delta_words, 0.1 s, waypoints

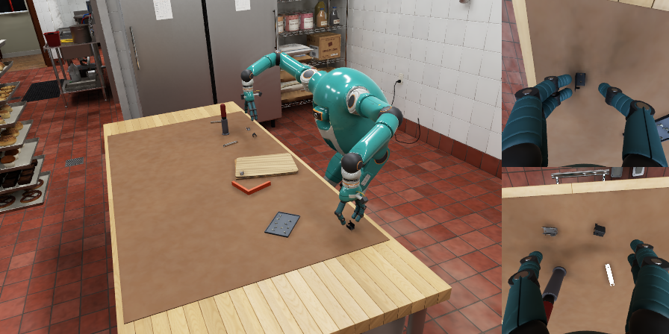R -63 777 2254, 0 100 0, 34 0 -94, 126, tips 0 -75 146, 12 74 147, -12 74 147. L 307 861 1230, 1 100 0, -91 0 -42, 39, tips 0 28 146, 12 -28 147, -12 -28 147. Base. Camera 1669, -3 45 89, 100 7 0

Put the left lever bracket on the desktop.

R right 0 tipaway 0t500500500i500500500m500500500 L right 5 down 10 away 5 tipaway 0 close 7t500495499i500504499m500504499 B500500500
